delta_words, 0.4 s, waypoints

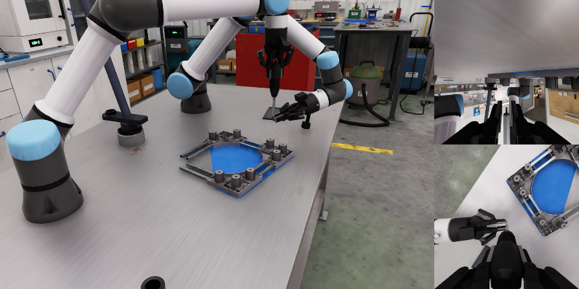R 193 274 1148, 1 100 1, -97 1 -24, 34. L 217 448 1153, -93 27 -26, 27 0 -96, 15. Camera 1283, -2 43 90, 100 4 0

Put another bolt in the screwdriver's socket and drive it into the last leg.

R left 1 up 5 cw 1 close 9 L right 3 up 1 away 1 tipaway 0 open 1
